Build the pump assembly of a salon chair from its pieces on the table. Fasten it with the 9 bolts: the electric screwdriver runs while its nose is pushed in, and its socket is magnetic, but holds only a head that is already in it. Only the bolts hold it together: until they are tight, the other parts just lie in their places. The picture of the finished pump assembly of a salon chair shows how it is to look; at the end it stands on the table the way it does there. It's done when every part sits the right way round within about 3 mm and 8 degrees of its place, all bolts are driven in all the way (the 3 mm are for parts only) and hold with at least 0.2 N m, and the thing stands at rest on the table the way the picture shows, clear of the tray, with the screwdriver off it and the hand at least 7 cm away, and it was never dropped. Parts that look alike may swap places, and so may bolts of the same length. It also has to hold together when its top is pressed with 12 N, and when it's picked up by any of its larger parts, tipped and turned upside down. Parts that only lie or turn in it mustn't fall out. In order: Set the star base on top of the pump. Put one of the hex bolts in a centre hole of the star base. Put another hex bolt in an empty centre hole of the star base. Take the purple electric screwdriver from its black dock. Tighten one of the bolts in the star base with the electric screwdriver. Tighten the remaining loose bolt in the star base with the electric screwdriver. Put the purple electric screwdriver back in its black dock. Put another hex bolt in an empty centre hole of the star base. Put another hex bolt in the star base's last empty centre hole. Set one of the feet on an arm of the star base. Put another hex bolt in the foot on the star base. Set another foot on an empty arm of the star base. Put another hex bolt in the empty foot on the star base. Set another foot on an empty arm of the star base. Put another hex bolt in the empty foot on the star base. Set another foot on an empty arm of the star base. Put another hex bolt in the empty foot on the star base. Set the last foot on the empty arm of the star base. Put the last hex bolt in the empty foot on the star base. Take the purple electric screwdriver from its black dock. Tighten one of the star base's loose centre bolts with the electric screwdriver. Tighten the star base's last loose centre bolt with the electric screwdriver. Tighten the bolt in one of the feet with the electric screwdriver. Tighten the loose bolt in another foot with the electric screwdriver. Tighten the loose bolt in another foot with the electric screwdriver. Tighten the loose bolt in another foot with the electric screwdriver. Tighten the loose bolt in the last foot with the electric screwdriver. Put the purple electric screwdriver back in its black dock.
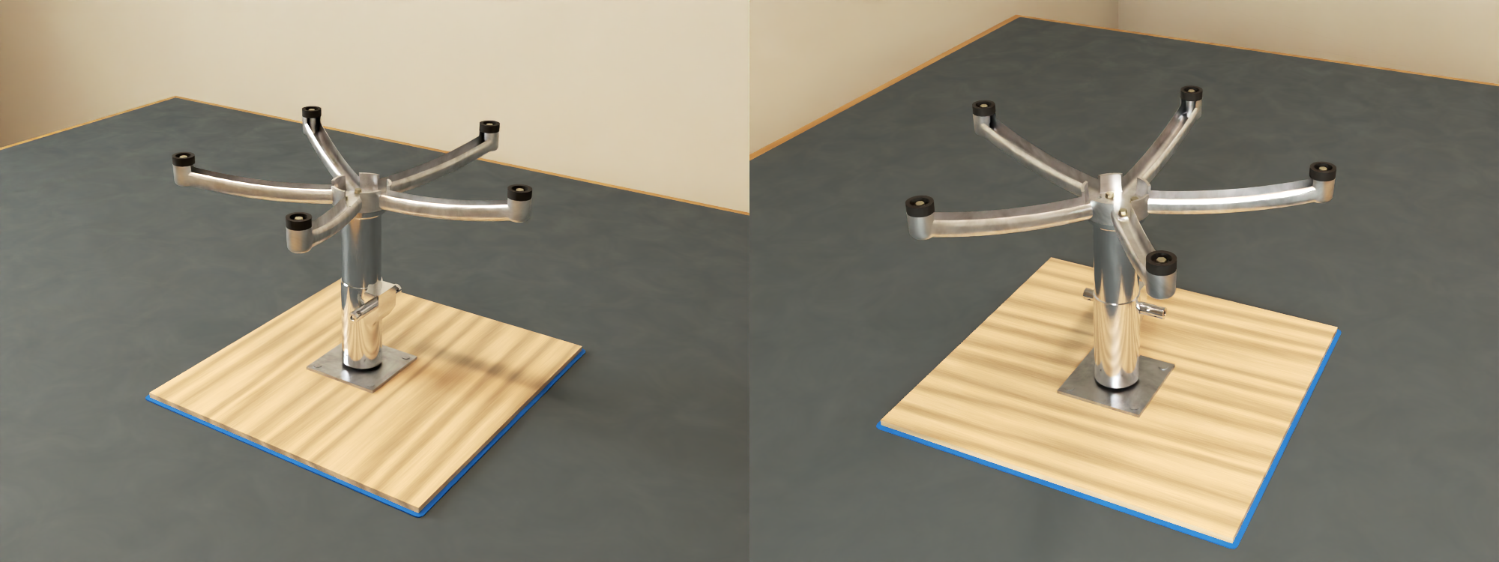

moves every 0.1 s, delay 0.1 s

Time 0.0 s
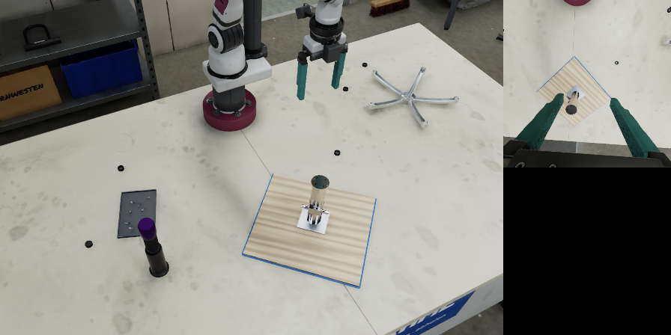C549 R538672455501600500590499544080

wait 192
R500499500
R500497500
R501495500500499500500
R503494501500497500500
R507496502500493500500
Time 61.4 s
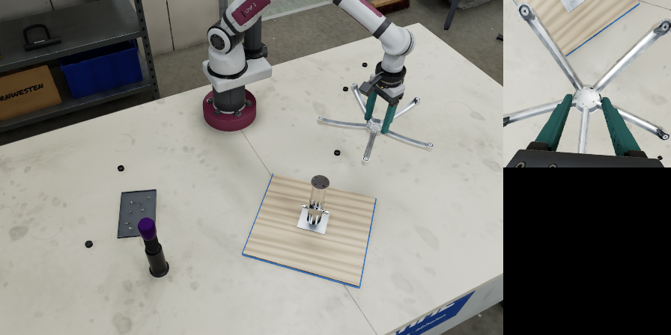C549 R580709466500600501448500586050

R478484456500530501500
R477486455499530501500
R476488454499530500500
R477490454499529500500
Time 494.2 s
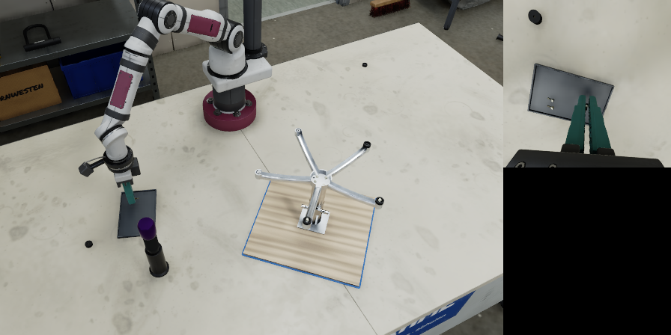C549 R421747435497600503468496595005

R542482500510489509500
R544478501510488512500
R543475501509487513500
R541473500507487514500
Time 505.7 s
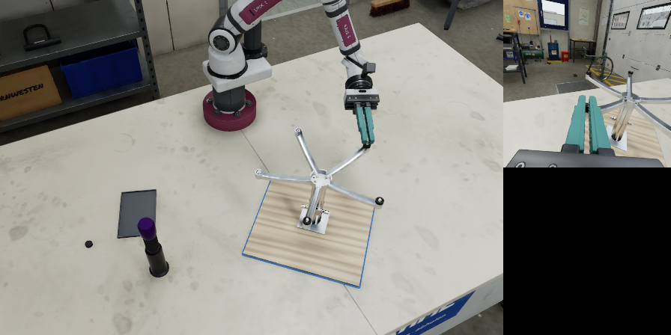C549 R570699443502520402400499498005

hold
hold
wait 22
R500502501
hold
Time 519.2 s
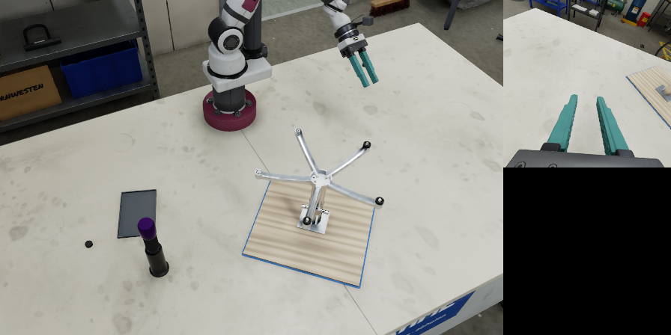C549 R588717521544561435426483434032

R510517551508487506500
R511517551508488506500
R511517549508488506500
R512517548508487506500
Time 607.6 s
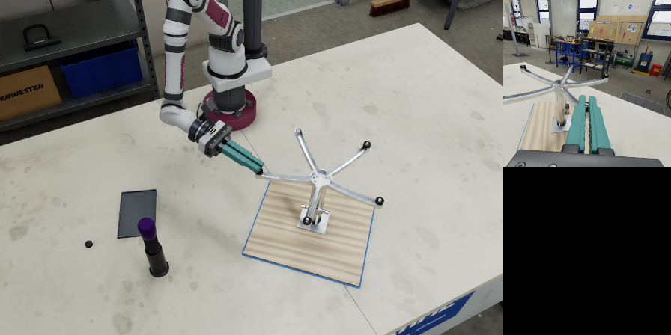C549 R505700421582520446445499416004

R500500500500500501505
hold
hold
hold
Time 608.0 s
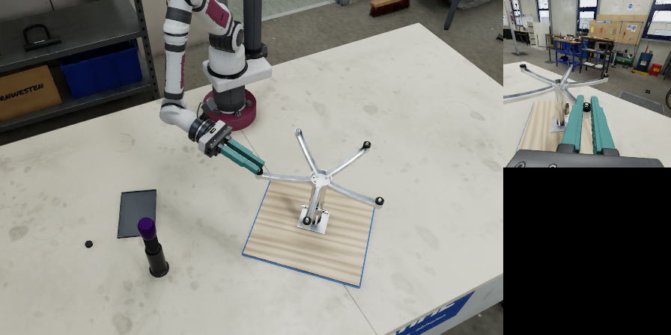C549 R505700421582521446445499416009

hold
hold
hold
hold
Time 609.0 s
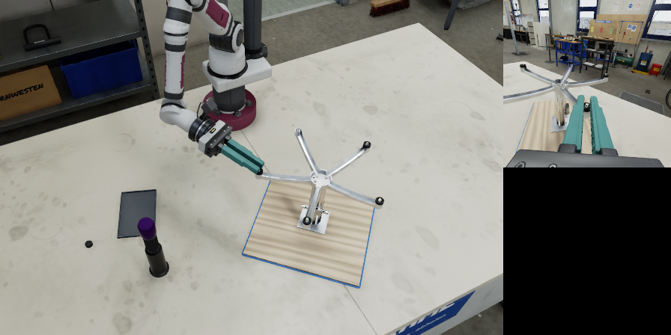C549 R505700421582521446445499416009

R499496501
R498494501500500500505
R497494502
R496494503
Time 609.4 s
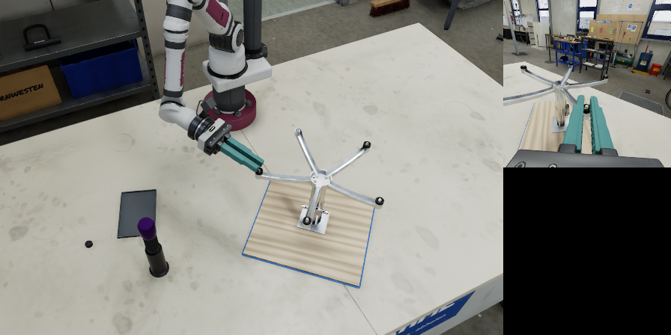C549 R504698422582521446445499416009

R497495502
R498497501
hold
hold
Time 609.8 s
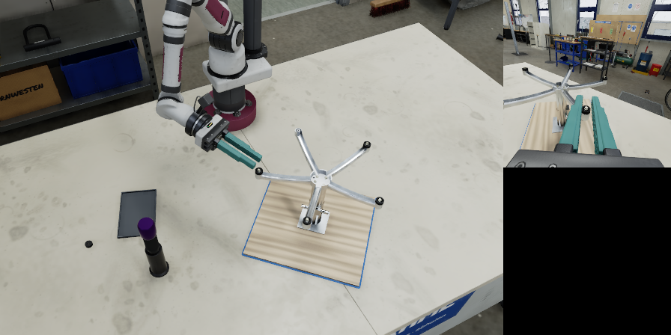C549 R503696423582521446445499416014

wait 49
R500498500
R499495500
R496492499500501500500
R491490498500502500500
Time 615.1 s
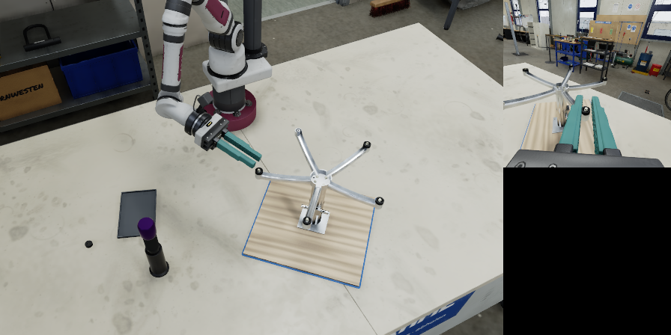C549 R503695423582521446445499416014

R481493496501505500500
R472498494502507500500
R462505493502509501500
R455513491502511502518
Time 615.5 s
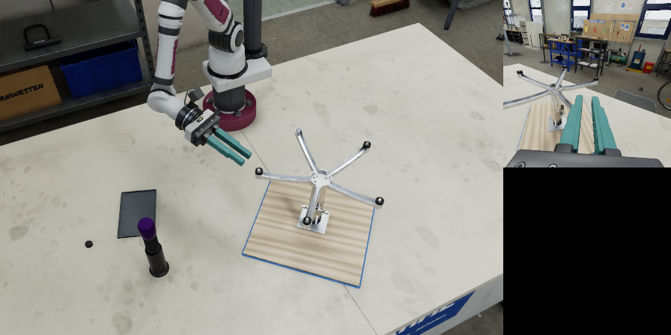C549 R495692421578522441440500420014

R452518490502512502500
R452519490503512502500
R452520490503513502500
R452522490503513502500
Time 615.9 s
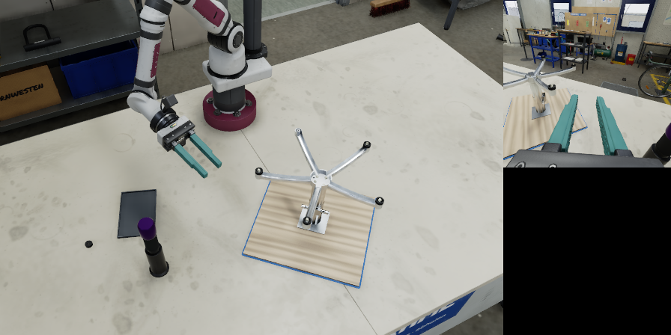C549 R475699417568525431428501430032

R453523490503512502500
R453524490503512502500
R453523491503513502500
R452523492503513502500
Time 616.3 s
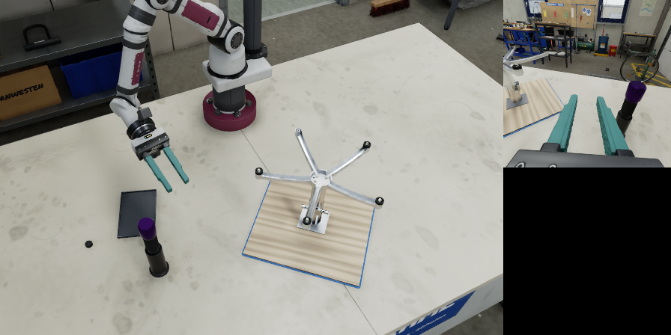C549 R455708413555529422418502443032

R452523492503513502500
R452524492503513502500
R453525492503512503500
R454526491503512503500
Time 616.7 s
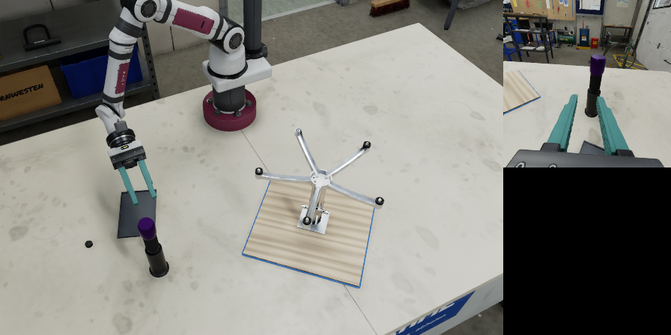C549 R435718410540533415409502458032

R453526491502513502500
R453527492502513502500
R454527493503512502500
R455528493503512502500
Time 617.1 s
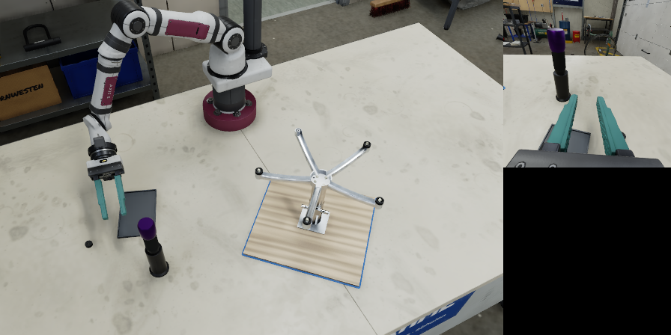C549 R416729407525537410404501474032

R460529494503511502500
R468529494502509502500
R478526496501507502500
R487522498
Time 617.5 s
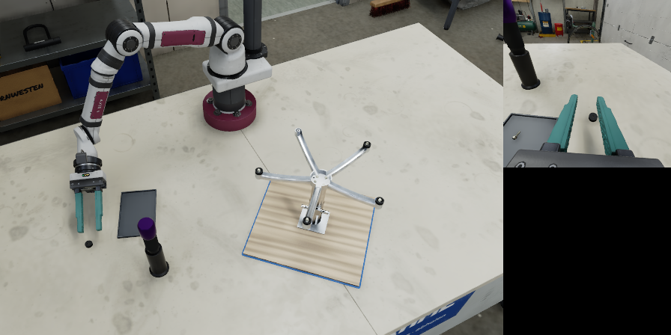C549 R400741404512540409401500487032

R494516499501503501500
R498510500
R500505500
R501502500500500500500
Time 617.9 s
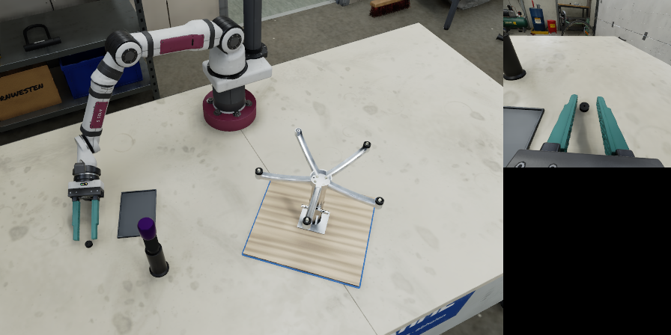C549 R396748404508541409400499491032

hold
R501500500
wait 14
R501501499
R501503498
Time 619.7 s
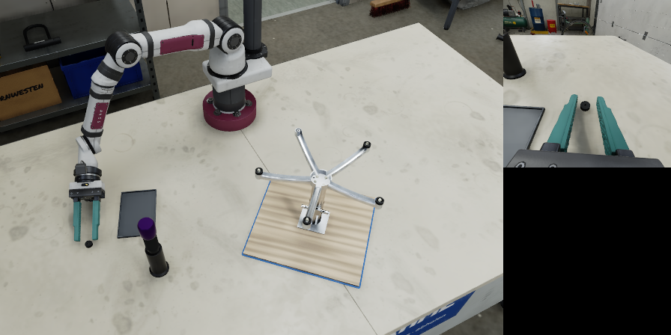C549 R396748404508541409400499491032

R501504498
R501505499
R501506499
R501505499
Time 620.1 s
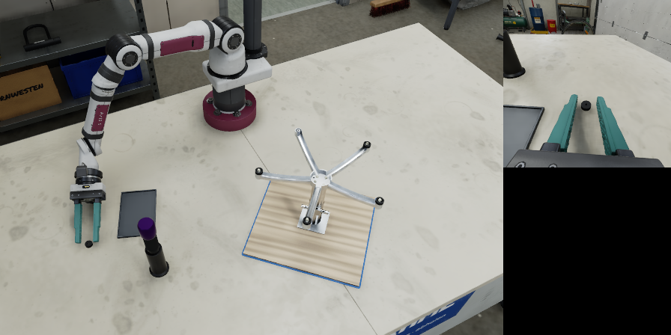C549 R397750403508541409400499491032

R501503500
hold
R500501500
hold
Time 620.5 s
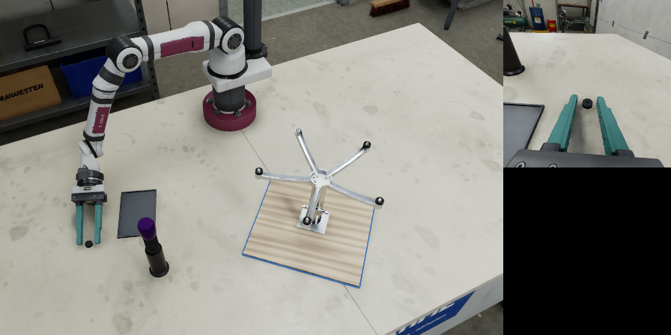C549 R397751403508541409400499491032

R499500500
R499500500499500500468
hold
hold
hold
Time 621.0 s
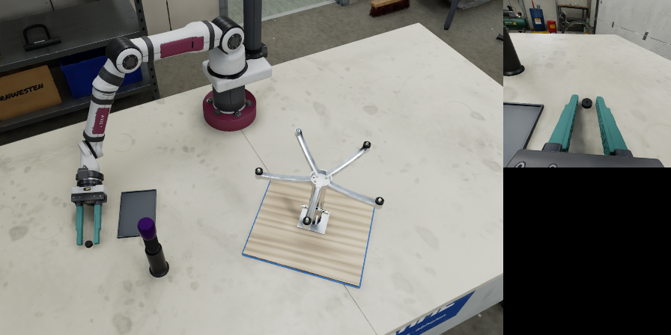C549 R397751403508540409400499491022

hold
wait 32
R500499500501500500500
R500496501502500500500
R500493503507499501500
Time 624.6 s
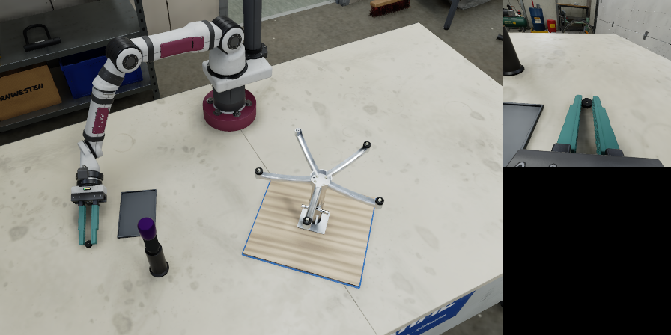C549 R397751403508541409400499491017

R501490507512498503500
R502491512520497505500
R502493515526496505500
R501495518531496506500
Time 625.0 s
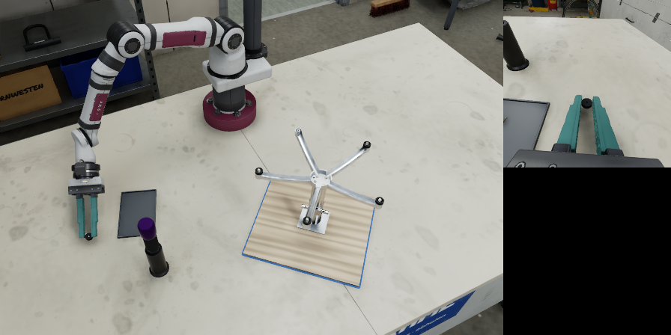C549 R398747406508560420401497487017

R500498520533495507500
R499500521533495508500
R498501521533496509500
R498500522533496509500
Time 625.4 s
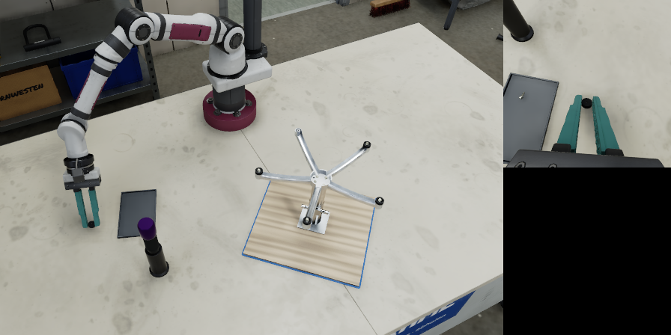C549 R398746414505589455403495478017

R497499524534496508500
R497501525534496508500
R497503524534496509500
R498505521530497508500
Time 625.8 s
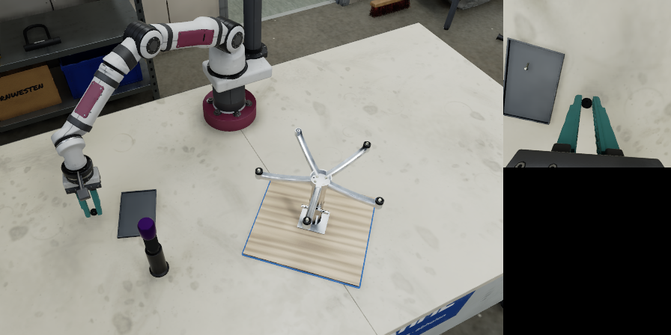C549 R397746424496600500405496469017

R499508518526497507500
R499510514520497505500
R499510509513498503500
R499508504507499502500
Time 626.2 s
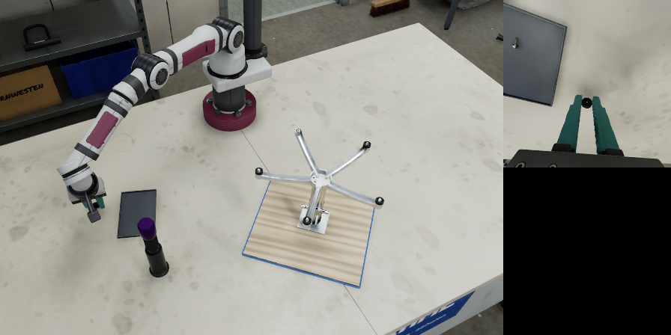C549 R397750430487594533407500464017

R500506502
hold
R500501500
hold
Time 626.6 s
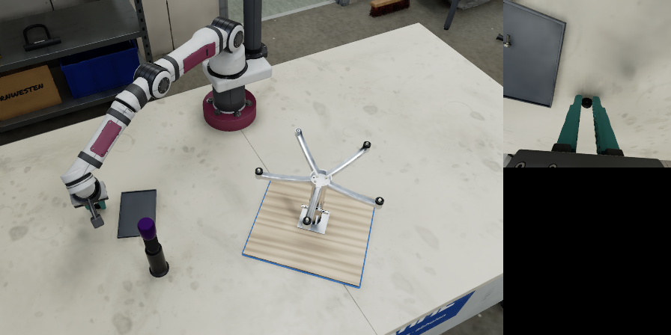C549 R397752431486592536407500464017

R500501500
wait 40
R500500500500500500515
hold
hold
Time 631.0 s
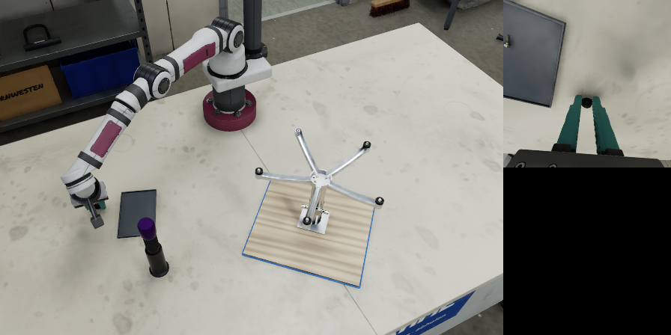C549 R397752431486592537407500464020

hold
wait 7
R500499500499500499500
R500499500498500499500
R499498502494500498500
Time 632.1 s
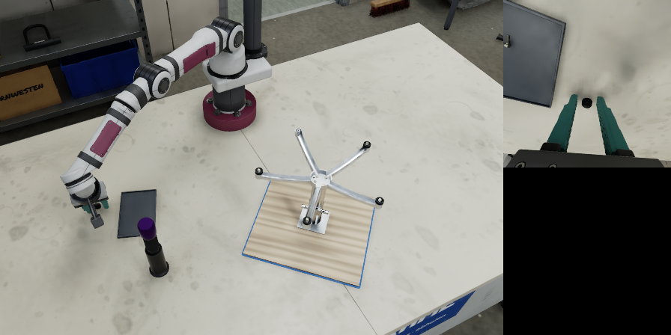C549 R397751431486592536407500464032

R498497503488500495500
R499497504481500492500
R500497504476500490500
R500497503472500489500
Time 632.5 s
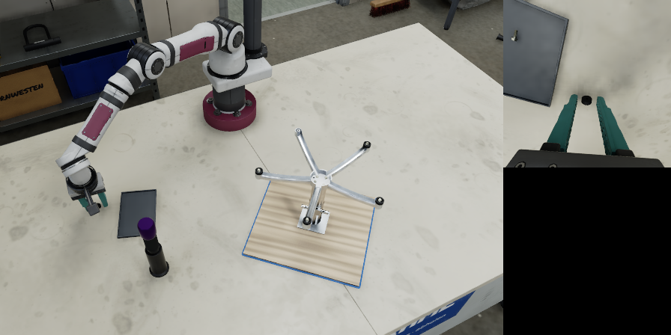C549 R396751432492598520407500463032

R500498501470500489500
R499498501470500489500
R499499500470500488500
R499500499470500488500
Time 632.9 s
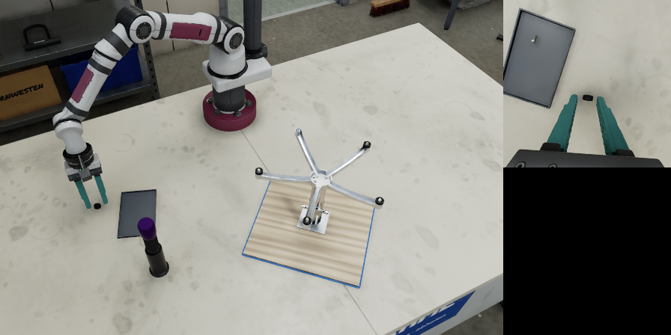C549 R396750433508597479407499464032

R500500499470500488500
R500500499469500488500
R500499499469500488500
R499499499471500490500
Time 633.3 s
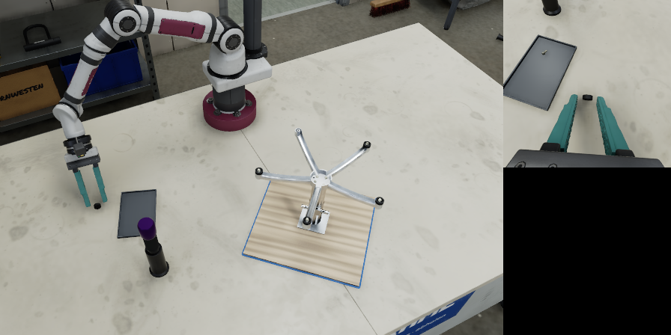C549 R396750433523577440407500465032

R499499499474500491500
R499499499480500493500
R499499500487500495500
R500500500492500497500
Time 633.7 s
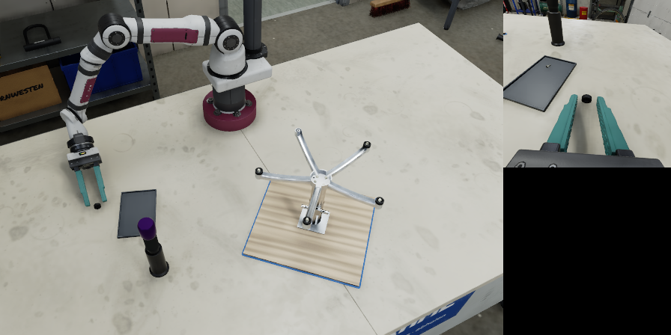C549 R395750433531548418406499465032

hold
hold
hold
hold
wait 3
